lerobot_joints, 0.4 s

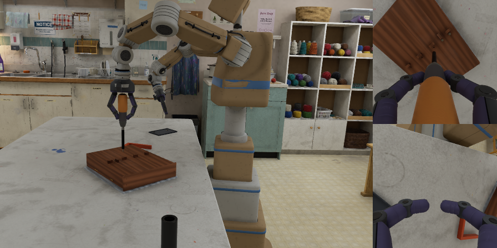R joints 98 28 -145 67 -34 63 42, 382 -264 140, -40 48 -78, -5 84 54, 14, tips 0 -16 130, 0 15 131. L joints 118 33 -129 88 -65 23 -27, 452 319 239, 2 -3 -100, 98 17 2, 23, tips 0 19 145, 0 -20 145. Torso joints 545. Base. Camera 61 1543 506, 11 -97 -23, -99 -12 3
{"right_j1.pos": 98.2, "right_j2.pos": 28.0, "right_j3.pos": -144.8, "right_j4.pos": 66.7, "right_j5.pos": -34.1, "right_j6.pos": 62.7, "right_j7.pos": 42.4, "right_grip.pos": 11, "right_thumb_x.pos": 0.0, "right_thumb_y.pos": -15.7, "right_thumb_z.pos": 130.1, "right_index_x.pos": 0.0, "right_index_y.pos": 15.1, "right_index_z.pos": 130.8, "left_j1.pos": 117.5, "left_j2.pos": 32.9, "left_j3.pos": -128.5, "left_j4.pos": 87.7, "left_j5.pos": -65.3, "left_j6.pos": 22.9, "left_j7.pos": -27.3, "left_grip.pos": 18, "left_thumb_x.pos": 0.0, "left_thumb_y.pos": 19.1, "left_thumb_z.pos": 145.5, "left_index_x.pos": 0.0, "left_index_y.pos": -20.5, "left_index_z.pos": 145.3, "t1.pos": 544.8, "forward.pos": 0.0, "left.pos": 0.0, "turn_left.pos": 0.0}

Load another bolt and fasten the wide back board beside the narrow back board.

{"right_j1.pos": 105.7, "right_j2.pos": 27.8, "right_j3.pos": -147.9, "right_j4.pos": 73.9, "right_j5.pos": -45.5, "right_j6.pos": 46.7, "right_j7.pos": 19.1, "right_grip.pos": 11, "right_thumb_x.pos": 0.0, "right_thumb_y.pos": -15.1, "right_thumb_z.pos": 130.2, "right_index_x.pos": 0.0, "right_index_y.pos": 15.1, "right_index_z.pos": 131.0, "left_j1.pos": 115.0, "left_j2.pos": 34.1, "left_j3.pos": -125.9, "left_j4.pos": 87.2, "left_j5.pos": -67.0, "left_j6.pos": 20.5, "left_j7.pos": -28.5, "left_grip.pos": 6, "left_thumb_x.pos": 0.0, "left_thumb_y.pos": -8.9, "left_thumb_z.pos": 132.3, "left_index_x.pos": 0.0, "left_index_y.pos": 19.4, "left_index_z.pos": 122.3, "t1.pos": 544.7, "forward.pos": 0.1, "left.pos": 0.0, "turn_left.pos": 0.0}
